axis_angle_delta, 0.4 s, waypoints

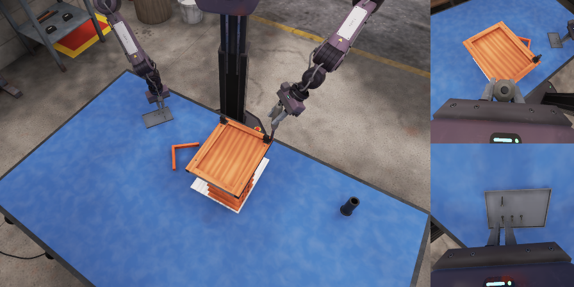R 289 -308 38, 0 0 -100, 64 -77 0, 10. L 484 265 322, 29 -51 -81, -86 -50 1, 29. Base. Camera 1208 247 1186, -54 -16 -83, -23 97 -4

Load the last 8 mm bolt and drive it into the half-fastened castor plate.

right position: 0.0 0.0 0.0; gripper: 1.0
left position: 0.0 0.0 -0.4; rotation: 0.60 -0.79 -0.11 0.3; gripper: 0.0
base: 0.0 0.0 0.0
